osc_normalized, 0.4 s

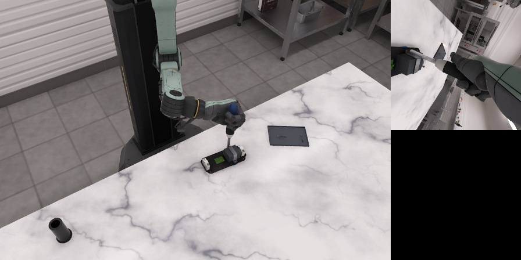R 513 52 156, 89 32 -33, -35 94 -4, 0, tips 80 114 95, 28 38 84, 6 37 70, -16 38 60. Camera 1016 -461 996, -55 34 -76, 53 85 0

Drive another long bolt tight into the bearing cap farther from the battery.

[-0.023, 0.002, 0.044, 0.000, 0.000, 0.000, 1.00, 0.000, 0.000, 0.000, 0.000, 0.000, 0.000, 0.000, 0.000, 0.000, 0.000, 0.000, 0.000]
